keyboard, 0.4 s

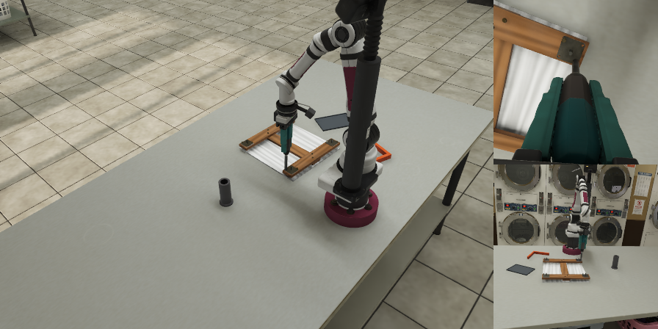R 97 841 1144, 0 100 0, -53 0 -85, 27. Camera 975, -3 62 78, 100 5 0

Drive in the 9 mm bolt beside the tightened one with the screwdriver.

> x27
